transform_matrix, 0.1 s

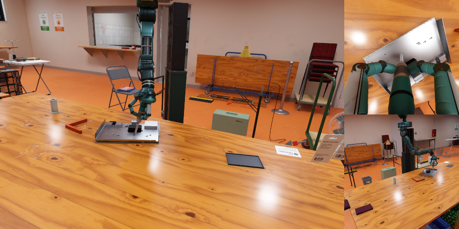R 151 479 116, 28 -3 -96, 39 -91 14, 24, tips 0 -21 136, 18 10 136, -16 9 136. Base. Camera 199 1485 494, -19 -92 -34, -98 19 5
matrix: 0.881 0.385 0.275 0.151 0.409 -0.912 -0.032 0.479 0.239 0.141 -0.961 0.116; gripper: 0.024; thumb: 0.000 -0.021 0.136; index: 0.018 0.010 0.136; middle: -0.016 0.009 0.136
base: 0.000 0.000 0.000

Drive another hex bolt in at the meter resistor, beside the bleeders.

matrix: 0.881 0.386 0.276 0.154 0.409 -0.912 -0.032 0.478 0.239 0.141 -0.961 0.116; gripper: 0.009; thumb: 0.000 -0.007 0.127; index: -0.001 -0.004 0.119; middle: 0.001 -0.004 0.120
